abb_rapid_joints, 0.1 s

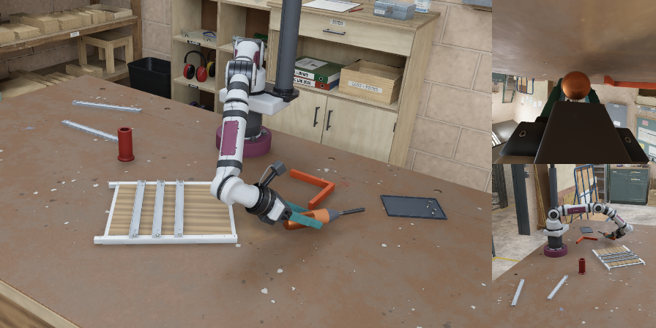R joints -27 79 54 19 106 7, 295 369 33, -70 52 -48, -59 -81 -1, 36. Camera 1260 739 690, -77 -44 -46, -52 85 6
MoveAbsJ [-27.4,78.9,54.1,18.6,105.9,7.0], vmax, fine, tool0;
g_MoveTo 36.4;

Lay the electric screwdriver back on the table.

MoveAbsJ [-27.3,81.3,52.0,18.7,106.1,7.2], vmax, fine, tool0;
g_MoveTo 26.5;
